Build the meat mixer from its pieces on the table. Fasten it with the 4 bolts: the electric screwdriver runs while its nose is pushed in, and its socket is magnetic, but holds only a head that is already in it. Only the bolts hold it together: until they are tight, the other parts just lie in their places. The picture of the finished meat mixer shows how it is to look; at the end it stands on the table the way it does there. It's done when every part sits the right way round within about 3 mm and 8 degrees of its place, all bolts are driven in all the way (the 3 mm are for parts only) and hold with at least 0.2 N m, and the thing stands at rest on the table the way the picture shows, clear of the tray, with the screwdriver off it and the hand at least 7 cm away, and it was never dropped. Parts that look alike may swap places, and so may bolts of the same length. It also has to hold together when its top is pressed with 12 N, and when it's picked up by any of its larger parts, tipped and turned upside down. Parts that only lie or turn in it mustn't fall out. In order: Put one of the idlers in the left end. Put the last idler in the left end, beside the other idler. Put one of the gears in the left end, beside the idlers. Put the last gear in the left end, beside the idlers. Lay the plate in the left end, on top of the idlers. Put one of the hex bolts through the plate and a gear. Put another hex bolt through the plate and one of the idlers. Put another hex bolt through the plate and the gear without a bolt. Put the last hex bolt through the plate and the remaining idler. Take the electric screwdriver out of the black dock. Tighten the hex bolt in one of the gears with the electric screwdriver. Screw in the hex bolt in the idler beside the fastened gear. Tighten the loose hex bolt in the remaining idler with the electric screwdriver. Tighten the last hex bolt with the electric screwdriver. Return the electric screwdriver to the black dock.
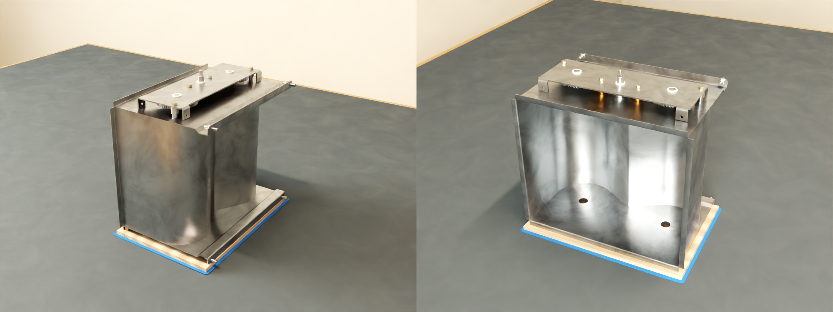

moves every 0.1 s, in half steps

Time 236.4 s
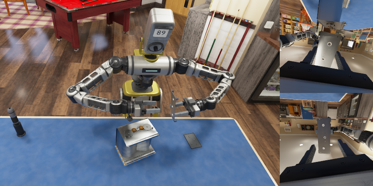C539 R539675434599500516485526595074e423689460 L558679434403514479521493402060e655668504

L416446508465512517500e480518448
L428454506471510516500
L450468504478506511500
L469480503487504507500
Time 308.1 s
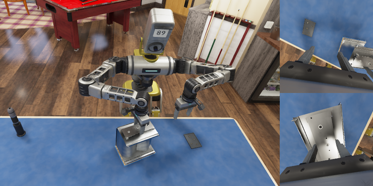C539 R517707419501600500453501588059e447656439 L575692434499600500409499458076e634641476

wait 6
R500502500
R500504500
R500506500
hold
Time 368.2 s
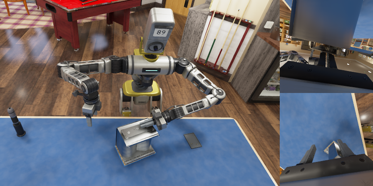C539 R456691415500600499515501599072e411656469 L519703422408528472529500404006e632679471

hold
hold
hold
hold
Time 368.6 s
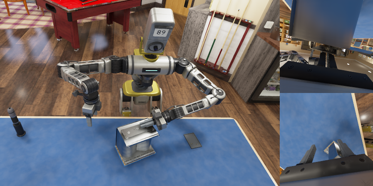C539 R456692415500600499515500599072e411656469 L519703422408527472529500404006e632679471

hold
L501504498
hold
hold
L503502499
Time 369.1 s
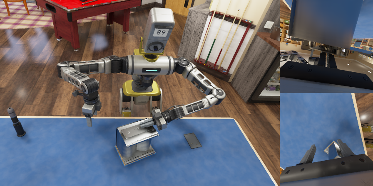C539 R456692415500600499515500599072e411656469 L519703422408528472529500404006e632679471

hold
L501502503
hold
L497500501
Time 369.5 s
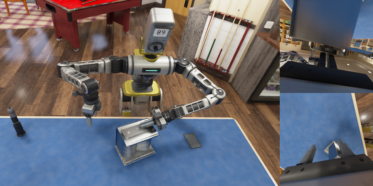C539 R456692415500600500515500599072e411656469 L519704422408528472529500404006e633678471

hold
L496500498
hold
L499500497
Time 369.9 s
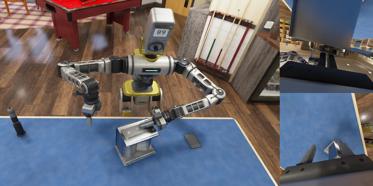C539 R456691415500600499515500599072e411656469 L519704422408528472529500404006e632678471

L501500498
L503500499
L502500501
L501500503
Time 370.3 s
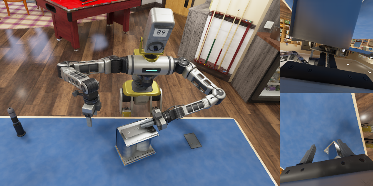C539 R456692415500600499515500599072e411656469 L519704422408528472529500404006e633679471

L499500502e499490497
L497500501
hold
L496500498
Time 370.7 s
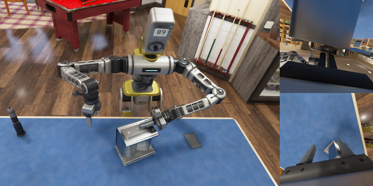C539 R456692415500600499515500599072e411655469 L519704422408528472529500404006e633678471

hold
L497500496
L499502497
L500502500
hold
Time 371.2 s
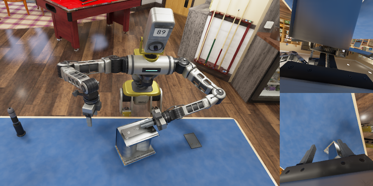C539 R456692415500600499515500599072e411655469 L519704422408528472529500404006e632678471

L500502500
hold
hold
hold
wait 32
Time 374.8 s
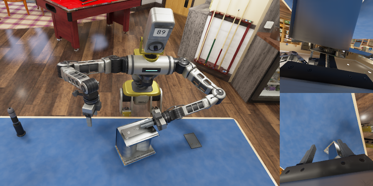C539 R456692415500600499515500599072e411655469 L519704422408528472529500404006e632678471

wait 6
L498502499
hold
L500502500500500500514
L500502500500500500505
hold
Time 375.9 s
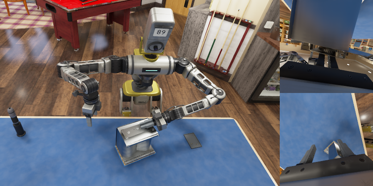C539 R456692415500600499515500599072e411655469 L519704422408528472529500404011e632679471

hold
hold
hold
hold
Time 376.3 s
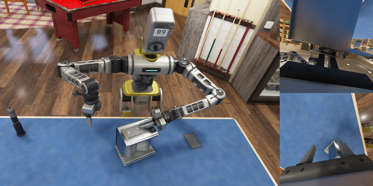C539 R456692415500600499515500599072e411655469 L519704422408528472529500404011e632679471

L500502500500500500505
hold
hold
L500500500501500498497
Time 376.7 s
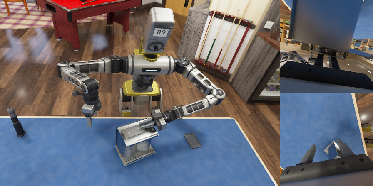C539 R456692415500600499515500599072e411655469 L519704422408528472529500404016e632679471

hold
L500494500
L506484501502500501500
L515474501504498500500
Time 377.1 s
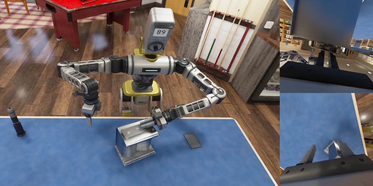C539 R456692415500600500515500599072e411655469 L520702422408528472529501404013e633677471

L529470505512498500500
L541470509523496499500
L552480508537490500500
L556490510545488497503
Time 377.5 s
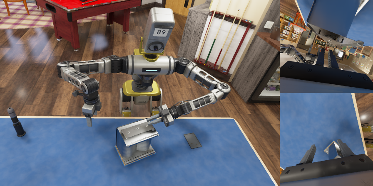C539 R456692415500600499515500599072e411655469 L529697424410535474534520408014e639671475

L556502510550484496500
L556508510553482495496
L555512507553480495500
L554516505551478494500
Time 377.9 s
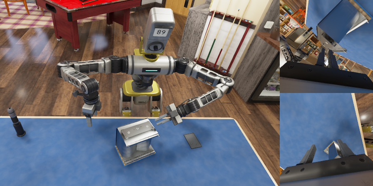C539 R456692415500600499515500599072e411655469 L541699426415547478547551428012e644664481

L554520505549476493500
L553520507548474492500
L551522507546472491500e508462518
L549522506546470491503
